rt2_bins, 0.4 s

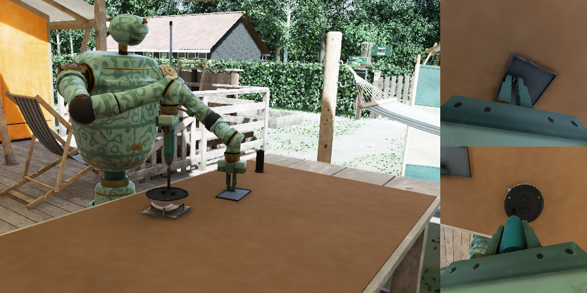R 462 -118 221, 0 1 -100, 51 -86 0, 37. L 520 182 15, 0 0 -100, 91 41 0, 11. Base. Camera 1463 -1126 522, -60 78 -20, 79 61 3

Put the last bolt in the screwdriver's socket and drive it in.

0 128 128 128 128 128 128 192 129 126 128 128 128 128 230 128 128 128
